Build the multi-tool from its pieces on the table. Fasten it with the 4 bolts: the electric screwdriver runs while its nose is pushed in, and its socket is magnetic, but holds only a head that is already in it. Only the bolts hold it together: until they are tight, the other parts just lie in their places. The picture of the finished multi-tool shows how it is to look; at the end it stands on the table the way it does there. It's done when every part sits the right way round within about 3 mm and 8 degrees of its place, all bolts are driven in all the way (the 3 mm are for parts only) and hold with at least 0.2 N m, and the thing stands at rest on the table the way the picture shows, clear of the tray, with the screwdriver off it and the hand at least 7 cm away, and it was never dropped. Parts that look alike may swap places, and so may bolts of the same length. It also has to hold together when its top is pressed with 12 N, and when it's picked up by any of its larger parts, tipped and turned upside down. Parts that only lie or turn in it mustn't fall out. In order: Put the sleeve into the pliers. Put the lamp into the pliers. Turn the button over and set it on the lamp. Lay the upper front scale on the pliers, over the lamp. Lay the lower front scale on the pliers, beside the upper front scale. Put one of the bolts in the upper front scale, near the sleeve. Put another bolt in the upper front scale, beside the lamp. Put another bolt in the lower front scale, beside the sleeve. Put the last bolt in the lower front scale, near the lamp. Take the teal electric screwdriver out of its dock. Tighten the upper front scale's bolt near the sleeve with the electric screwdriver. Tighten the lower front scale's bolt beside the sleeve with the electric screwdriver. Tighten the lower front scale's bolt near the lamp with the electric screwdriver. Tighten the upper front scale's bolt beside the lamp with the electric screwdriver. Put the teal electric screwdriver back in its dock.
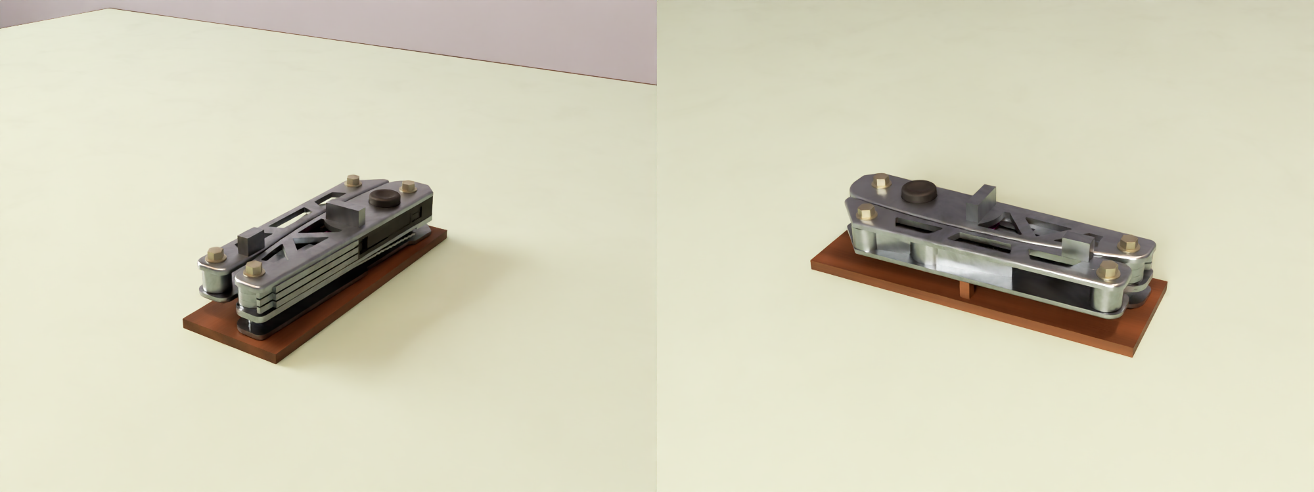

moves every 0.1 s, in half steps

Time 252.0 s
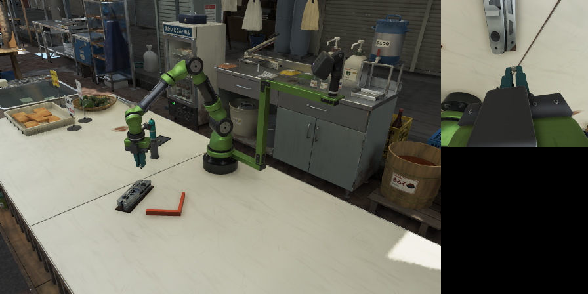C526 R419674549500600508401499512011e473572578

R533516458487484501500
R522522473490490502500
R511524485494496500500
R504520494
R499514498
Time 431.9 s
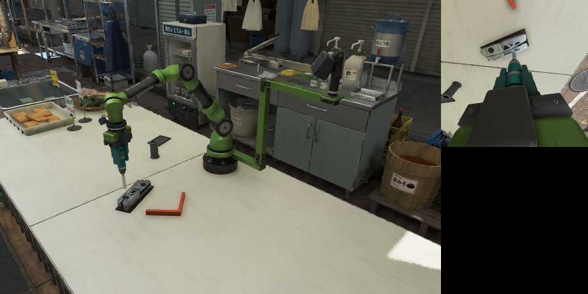C526 R410651520499600499454499411031e463578573

R527496567
R527498565
R525498561
R526496558
R521496543
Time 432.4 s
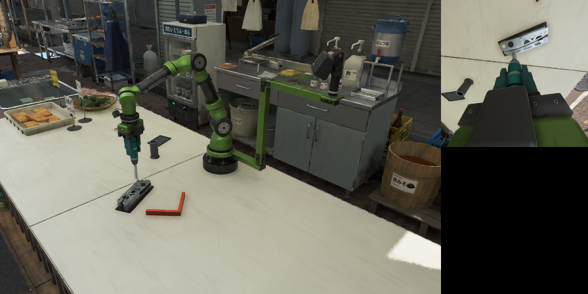C526 R417650537499600499454499411031e475570583

R510498526
R505498513
hold
hold
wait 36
R500500500
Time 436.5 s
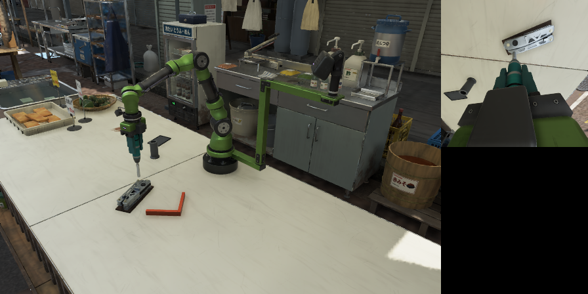C526 R418650540499600500454499411031e477569584

R501506497503500503500
R502510495508500505500
R502512493509500507500
R498512494507500506500
R499510496503500503500
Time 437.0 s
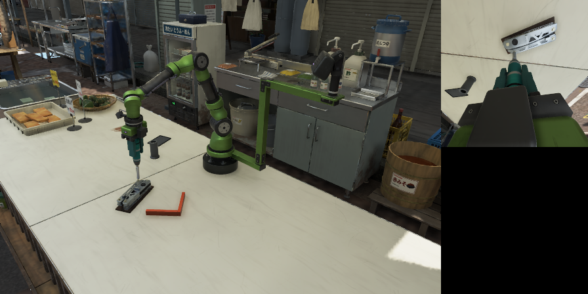C526 R418653538494600506454502411031e477570582

R499508498
R499508498
R500506500
R503506501
R501510502
